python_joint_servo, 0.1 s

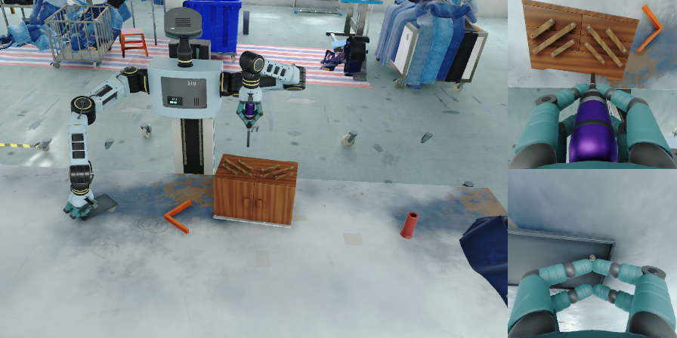R joints 81 36 -107 55 -92 79 -124, 551 -355 761, -14 -21 -97, 83 -56 0, 0, tips 19 -7 108, 19 7 108, -19 8 109, -19 -7 109. L joints 127 63 -93 104 -66 114 -44, 402 291 1133, 0 0 -100, 0 -100 0, 8, tips 18 12 130, 19 -12 130, -19 -5 128, -19 4 128. Torso joints 645. Base. Camera 1777 289 1832, -83 2 -56, -1 100 5
right.servo_j([1.413, 0.627, -1.867, 0.963, -1.608, 1.387, -2.170])
right.gripper.move(0.000)
right.move_thumb(0.019, -0.007, 0.108)
right.move_index(0.019, 0.007, 0.108)
right.move_middle(-0.019, 0.008, 0.109)
right.move_ring(-0.019, -0.007, 0.109)
left.servo_j([2.214, 1.101, -1.630, 1.817, -1.144, 1.989, -0.772])
left.gripper.move(0.008)
left.move_thumb(0.018, 0.012, 0.130)
left.move_index(0.019, -0.012, 0.130)
left.move_middle(-0.019, -0.005, 0.128)
left.move_ring(-0.019, 0.004, 0.128)
torso.move(0.645)
base.move(0.000, 0.000, 0.000)

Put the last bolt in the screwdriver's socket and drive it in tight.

right.servo_j([1.409, 0.622, -1.869, 0.954, -1.608, 1.386, -2.173])
right.move_thumb(0.019, -0.006, 0.108)
right.move_index(0.019, 0.004, 0.108)
right.move_middle(-0.019, 0.006, 0.108)
right.move_ring(-0.019, -0.005, 0.108)
left.servo_j([2.214, 1.097, -1.629, 1.813, -1.143, 1.991, -0.772])
left.gripper.move(0.000)
left.move_thumb(0.016, -0.013, 0.114)
left.move_index(0.032, 0.025, 0.102)
left.move_middle(-0.019, 0.024, 0.106)
left.move_ring(-0.019, -0.025, 0.104)
